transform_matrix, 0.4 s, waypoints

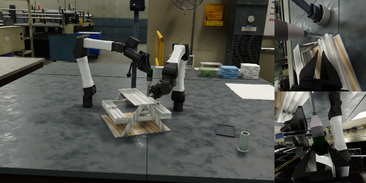R 131 103 260, 23 88 -42, -97 25 -2, 35. L 186 117 135, -37 -69 -62, 20 59 -78, 14. Camera 1751 82 589, -96 -3 -27, -4 100 3
right matrix: -0.090 -0.968 0.234 0.131 -0.410 0.250 0.877 0.103 -0.908 -0.017 -0.419 0.260; gripper: 0.035
left matrix: -0.906 0.202 -0.372 0.186 0.416 0.587 -0.694 0.117 0.079 -0.784 -0.616 0.135; gripper: 0.014

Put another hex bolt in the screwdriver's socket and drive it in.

right matrix: -0.092 -0.968 0.235 0.132 -0.413 0.251 0.875 0.104 -0.906 -0.017 -0.423 0.257; gripper: 0.025
left matrix: -0.907 0.201 -0.371 0.186 0.415 0.588 -0.695 0.117 0.079 -0.784 -0.616 0.135
